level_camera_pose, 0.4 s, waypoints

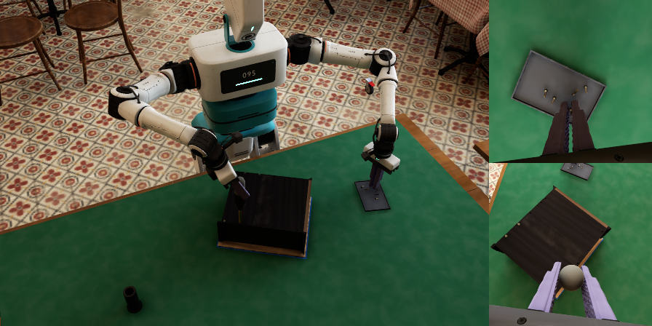R -26 1119 991, 38 91 15, 37 0 -93, 33. L 470 1370 1235, 0 100 0, -65 0 76, 6. Base. Camera 2160, -1 71 70, 100 2 0
R493780498538591515537500407033 L617843559500600500435500576006 B500500500

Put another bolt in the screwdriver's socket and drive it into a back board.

R494781498538591515537500407001 L612843551500600500405500531000
